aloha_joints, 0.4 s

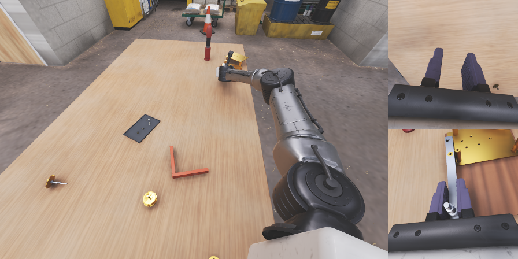R joints 85 81 -114 49 33 -34 -89, 409 -946 43, 28 -86 -44, -95 -31 -1, 14. L joints 118 53 -103 115 109 -92 -118, 449 250 204, 0 0 -100, 3 -100 0, 32. Torso joints 151. Base. Head -65 50. Camera 193 -69 536, 28 -58 -77, -90 -43 0
[2.060, 0.931, -1.806, 2.012, 1.897, -1.597, -2.059, 0.34, 1.491, 1.410, -1.986, 0.859, 0.584, -0.594, -1.554, 0.15, 0.151, 0.000, 0.000, 0.000, -1.126, 0.871]

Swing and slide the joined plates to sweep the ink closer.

[2.059, 0.928, -1.806, 2.011, 1.898, -1.596, -2.057, 0.34, 1.447, 1.335, -1.995, 0.682, 0.716, -0.495, -1.649, 0.00, 0.151, 0.000, 0.000, 0.000, -1.125, 0.871]
